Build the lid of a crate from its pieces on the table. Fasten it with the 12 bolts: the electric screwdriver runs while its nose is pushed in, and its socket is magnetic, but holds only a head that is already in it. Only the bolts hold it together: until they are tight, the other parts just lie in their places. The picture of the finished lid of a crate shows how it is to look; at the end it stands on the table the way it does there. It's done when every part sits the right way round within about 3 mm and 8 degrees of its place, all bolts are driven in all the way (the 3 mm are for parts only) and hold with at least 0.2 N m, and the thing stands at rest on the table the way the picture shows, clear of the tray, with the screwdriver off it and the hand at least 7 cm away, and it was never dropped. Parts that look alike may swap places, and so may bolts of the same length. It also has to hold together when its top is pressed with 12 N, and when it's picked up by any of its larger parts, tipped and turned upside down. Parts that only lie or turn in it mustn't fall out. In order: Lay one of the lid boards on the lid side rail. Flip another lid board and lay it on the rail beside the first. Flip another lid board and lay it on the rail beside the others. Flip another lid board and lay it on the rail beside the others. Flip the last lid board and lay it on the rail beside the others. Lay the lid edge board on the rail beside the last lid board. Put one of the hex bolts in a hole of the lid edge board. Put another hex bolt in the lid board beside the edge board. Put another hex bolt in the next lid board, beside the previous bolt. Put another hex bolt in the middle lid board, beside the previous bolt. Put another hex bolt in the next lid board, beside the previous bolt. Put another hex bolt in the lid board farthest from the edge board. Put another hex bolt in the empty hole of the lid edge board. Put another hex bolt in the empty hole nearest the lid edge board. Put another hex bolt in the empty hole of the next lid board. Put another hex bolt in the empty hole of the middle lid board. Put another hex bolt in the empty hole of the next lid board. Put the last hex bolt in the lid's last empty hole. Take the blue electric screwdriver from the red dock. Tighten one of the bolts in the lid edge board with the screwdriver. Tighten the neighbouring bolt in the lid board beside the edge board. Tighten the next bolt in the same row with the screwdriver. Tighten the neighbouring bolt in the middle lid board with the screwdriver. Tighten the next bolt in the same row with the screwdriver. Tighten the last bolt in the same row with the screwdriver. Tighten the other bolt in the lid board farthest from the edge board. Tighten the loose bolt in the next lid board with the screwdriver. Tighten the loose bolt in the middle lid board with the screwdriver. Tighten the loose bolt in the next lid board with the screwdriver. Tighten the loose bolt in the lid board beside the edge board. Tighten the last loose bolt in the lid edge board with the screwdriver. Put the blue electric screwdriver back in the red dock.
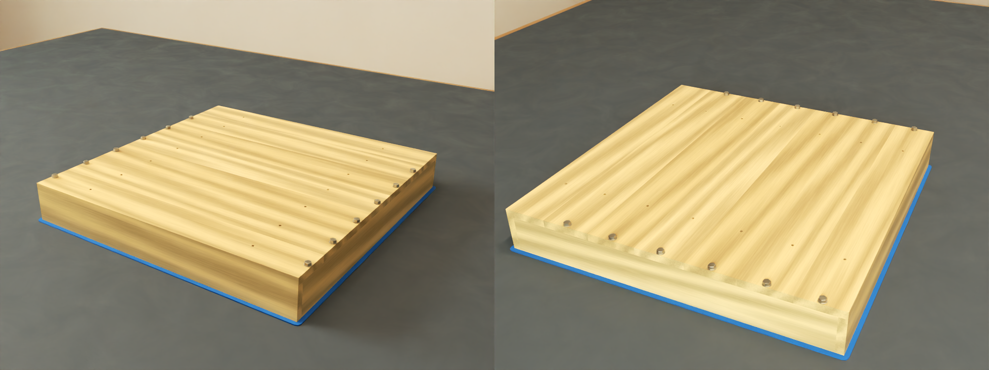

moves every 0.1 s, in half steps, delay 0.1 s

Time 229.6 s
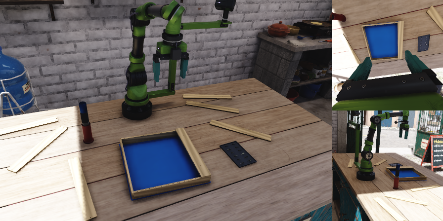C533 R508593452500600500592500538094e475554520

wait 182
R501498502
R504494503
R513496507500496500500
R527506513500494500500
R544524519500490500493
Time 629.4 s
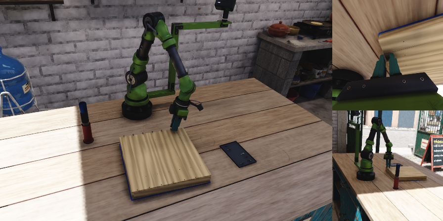C533 R518671480480598496522501402014e490557517

R553480467510456497500
R567484464511446494496
R573490463511442494500
R576496464509440495492
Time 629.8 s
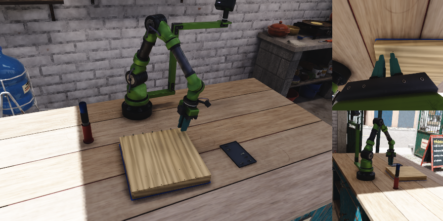C533 R529666473483599497550506414017e493559514

R576498464509440495500
R575498462508440494500e526530455
R574500461508440494500
R574500461508440494500
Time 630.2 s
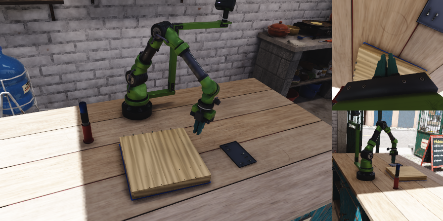C533 R545666465488599498583509445008e500565505

R573500463506440494500
R572504461505440493500
R574510461505440493500
R574516461503442494500
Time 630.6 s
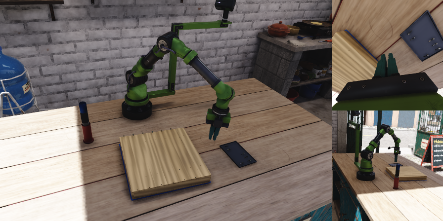C533 R561666457493600499599507488008e506574496

R571528462502444492500
R562536467501450493500
R545540474500462496500
R530536484501474497500
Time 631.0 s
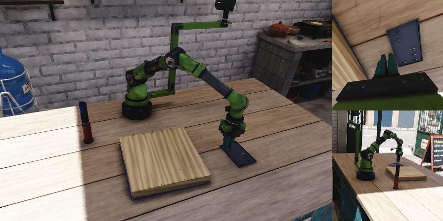C533 R576671449498600500596502528008e515588488

R517526493501486497500
R508514498
R502506499
hold
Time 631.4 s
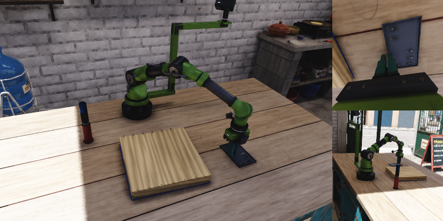C533 R581677447499600500591500541008e518595485

hold
hold
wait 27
R498504505
R496508514
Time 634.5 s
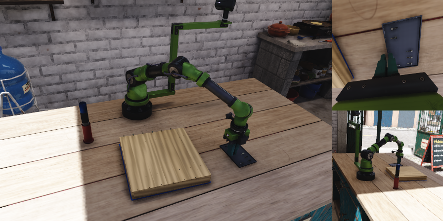C533 R581677447500600500592500540008e518595485

R493512522
R492516527
R493518522
R497516511
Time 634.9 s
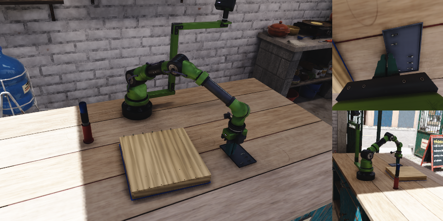C533 R579680451500600500592500540008e517592486

R499514503
R500512500
R500506500
hold
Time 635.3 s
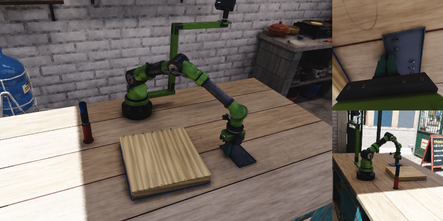C533 R579683452500600500592500540008e517593486

hold
hold
hold
R500500500500500500492
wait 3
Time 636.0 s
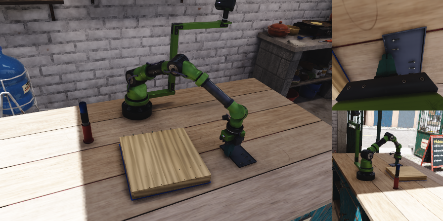C533 R579683452500600500592500540003e517593486

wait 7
R501502502500498500500
R499502503500494500500
R500502504500490500500
R499504507500484500500
R498504510500478500500
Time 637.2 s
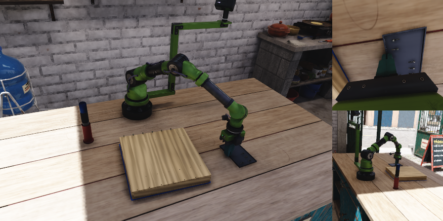C533 R579683452500600500591500542003e517592486

R498506513503474501500
R498506517503470501500
R498506522503466501500
R499506523503462501500
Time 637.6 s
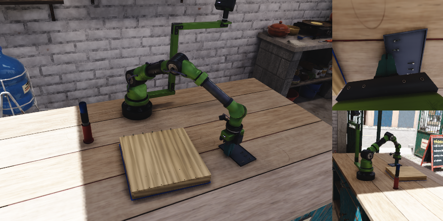C533 R579683453500600499583500556004e517592486

R499506523504460503500
R500506525504460503500
R500506525503460501500
R501506527503462501500
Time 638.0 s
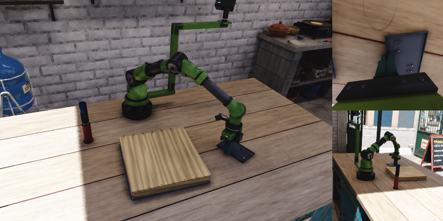C533 R579684456500600499568501573006e516591486

R501506527504462503500
R501504527504460503500
R500504525503460501500
R500504525501460502500
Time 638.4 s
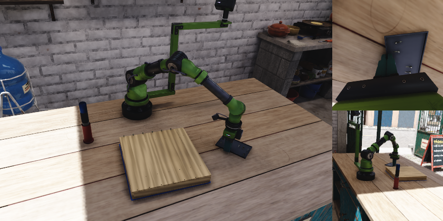C533 R580684460500600499549501587005e516590487

R500504525502462504500
R498504522502464504500
R499504519503468501500
R500504518503472501500
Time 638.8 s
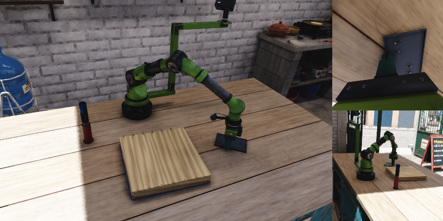C533 R580684463500600499528501596003e515589487

R500504516501474502500e496504493
R500504513501478502500
R498502510503484501500
hold
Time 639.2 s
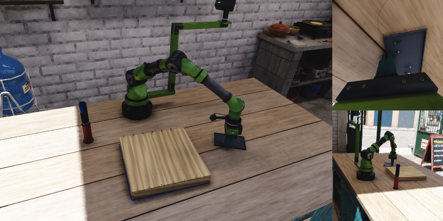C533 R580684465500600499515501599003e515589486

R498502505503492501500
hold
hold
hold
hold
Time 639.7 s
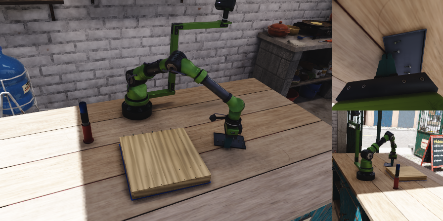C533 R580684466500600500513500599003e515590486

hold
hold
R497502504501496502515
R497502504501496502506
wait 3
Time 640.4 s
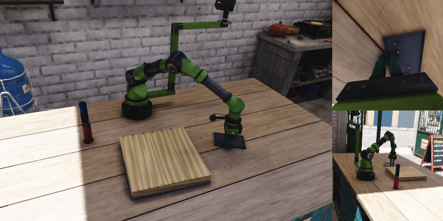C533 R580684466500600500511500599016e515590486

hold
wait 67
R500498500
R500492500498498501505
R502482504496494502500
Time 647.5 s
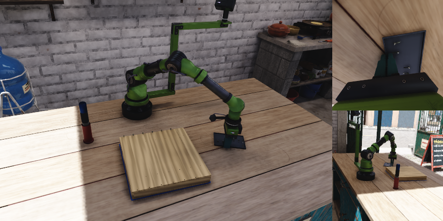C533 R580684466499600500511500599008e515590486

R505472509492486506500
R505470513489476513500
R508472519484468517506
R509478520479462520500
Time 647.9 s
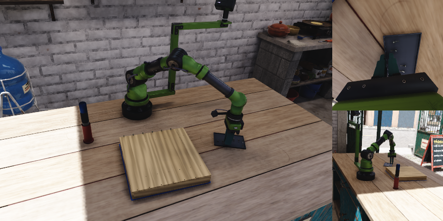C533 R581679468495600495500505600013e516587490

R510484524476458524500
R510490524477456526500
R512494523477458526500
R512498523477458526500
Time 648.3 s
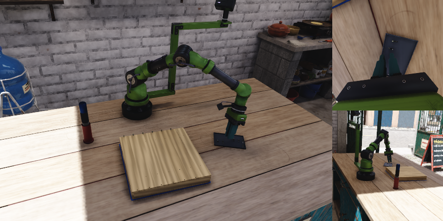C533 R583675473483595475468518593014e523587499

R513500525477458526500
R515500524477458526500
R515500524477460528500
R515500524475462529500
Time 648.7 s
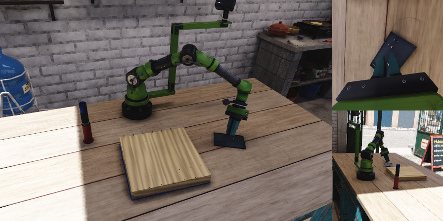C533 R586674478476585453437523574014e530590510

R516500526475462529500
R516500526475462529500e523522542
R516500526475462529500e519526531
R516504526475464529500e519530526
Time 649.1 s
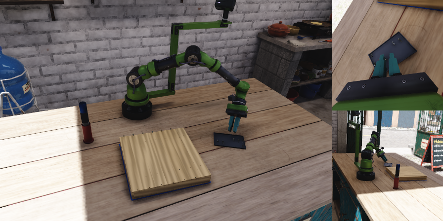C533 R589674483476569431414518548014e536595521

R516506526475466529500e519534526
R516506521476472524500e516532521
R513508516483480518500e514528513
R507510510489488513500
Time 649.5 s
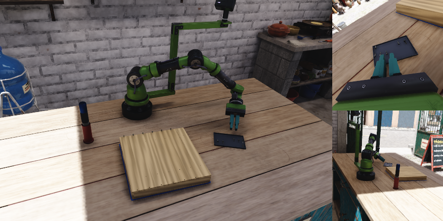C533 R593675488483550415403505522014e540601526

R503510505494494506500e506514499
hold
hold
hold
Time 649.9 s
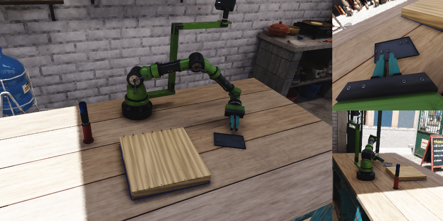C533 R594677490486544411401500516014e542605526

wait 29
R500502496
R498502483500498500500e498500479
R494500467500496500500
R491500453500492500500e488488456
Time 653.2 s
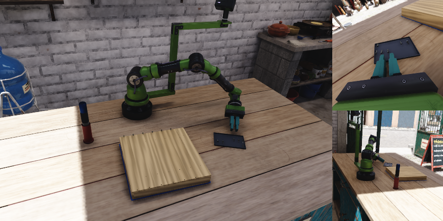C533 R594677488486544411401500516014e541605524

R490504447500492500500
R491508457500494500500
R496512475
R499514489500498500500
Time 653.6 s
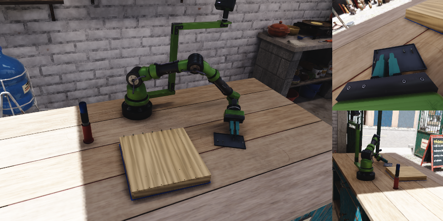C533 R592678478490544411401500511014e539602516

R500512496
R500508500
R501506502
hold
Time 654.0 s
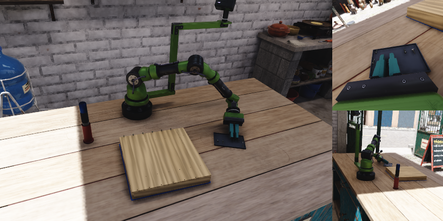C533 R591680477491544411400500510014e539604515

hold
hold
hold
R500502500500500500486
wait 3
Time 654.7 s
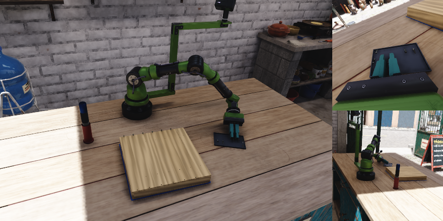C533 R592681477491544411400500510010e539604516

hold
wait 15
R497494499502502499500
R491486496
R477474487504508495500
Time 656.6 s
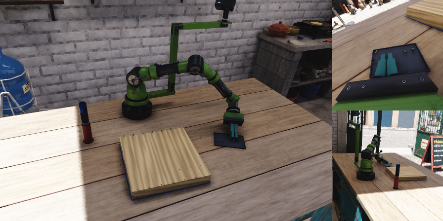C533 R591680477491544411401501511006e539604516

R461464478509514491500
R439458467513522486500
R424458459516530483500e444440446
R417464454516534480500
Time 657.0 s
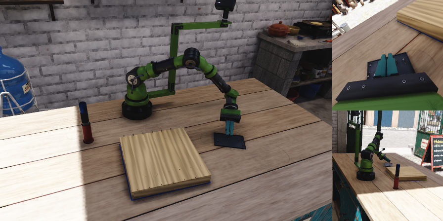C533 R581672471484552416403508523006e533594510

R413472451517538477500
R409480449518540474500
R407486450518544474500e419460446
R409492449517546473500
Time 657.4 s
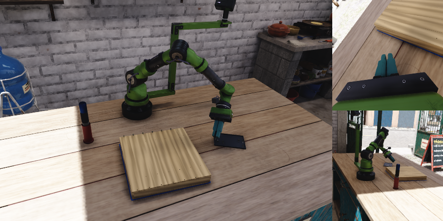C533 R561666460473566430416519551006e518582498

R412496449516548471500
R416498449515548469500
R424498450514546470500
R428500450512546471500e424488472
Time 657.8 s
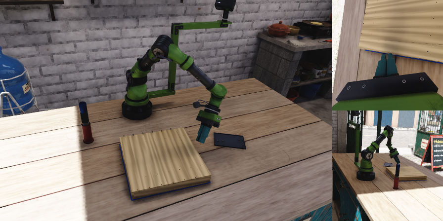C533 R542666449468581450446527579006e500575489

R431500451510546472500
R433500450509548470500
R435500446507548471500
R435498442507548471500
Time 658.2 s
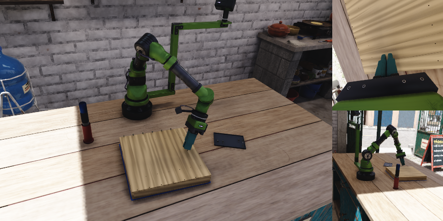C533 R527666438472590468484529594006e484573484

R435498437506548469500e432506484
R433500434505548470500
R434502431503548471500
R434502427503546471500
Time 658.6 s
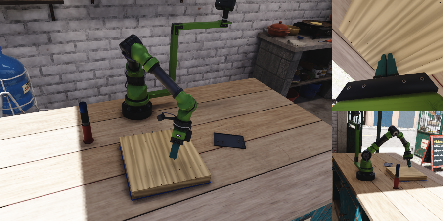C533 R513666424484597480525524594006e470574480

R433502425503546471500e440528477
R430502424502544474500
R430502424500544475500
R430500424500542475500
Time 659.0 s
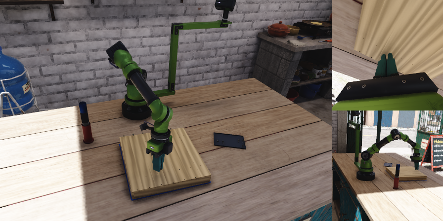C533 R498666408499599485559513580006e458579476

R435498428499536478500
R447502442500530482500
R459506456500522487500
R475508475499512494500
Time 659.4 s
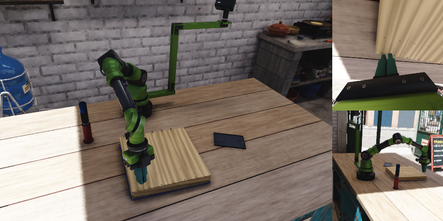C533 R485666394510598484579502562006e450587472

R487508489499506498500
hold
hold
hold
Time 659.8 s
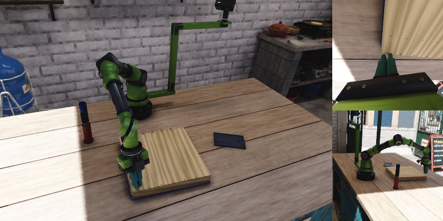C533 R483667392511598483581500558006e449589471

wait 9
R498504501
R496506505
R493510508
R496512509e486504503
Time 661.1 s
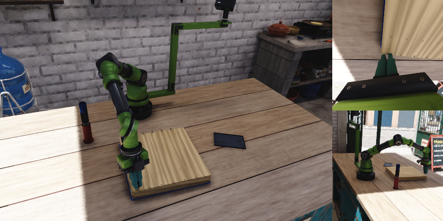C533 R482668392511598484581500558006e448589471

R498514505
R500514500
R500510500
R499504503
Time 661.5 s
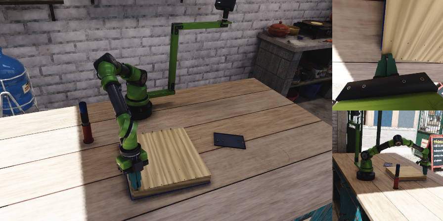C533 R482671393511598484581500558006e446590471

hold
R496502497
R499502498
R503502501
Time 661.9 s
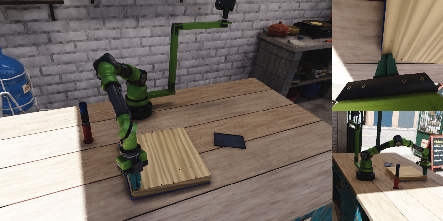C533 R481671393511598484581500558006e446590471

hold
R498502501
R499502498
R503502496
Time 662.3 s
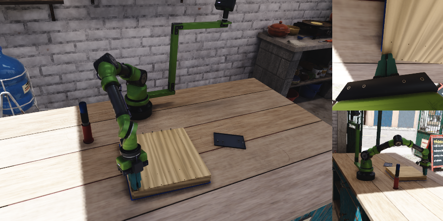C533 R481672394511598483581501558006e446590471

R503504496
R502506499
hold
R502502499499500498500
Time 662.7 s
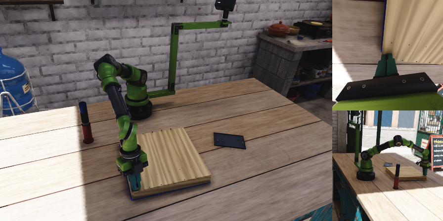C533 R481673394511598484581500558006e446591470

hold
hold
hold
R502500499500500500514
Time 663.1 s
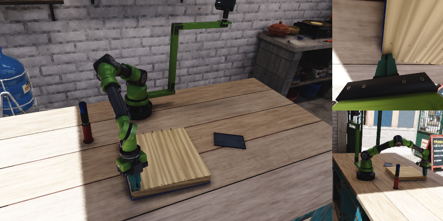C533 R481673394512598484581500558006e446591471

R502500499500500500508
hold
hold
hold
